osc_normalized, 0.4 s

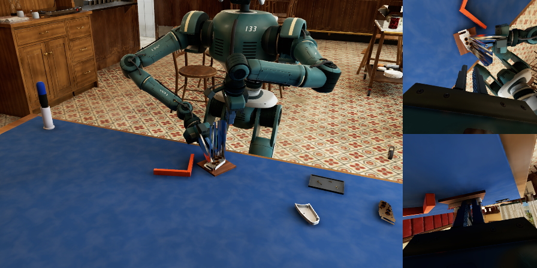R 377 17 28, 36 73 -57, -90 44 -1, 11. L 453 113 224, -32 -18 -93, -76 -54 37, 14. Base. Camera 1423 457 670, -81 -37 -44, -42 91 1

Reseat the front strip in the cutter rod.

[0.000, 0.000, 0.000, 0.000, 0.000, 0.000, -0.26, 0.113, 0.084, -0.220, -0.551, 0.059, -0.470, 0.75, 0.000, 0.000, 0.000]
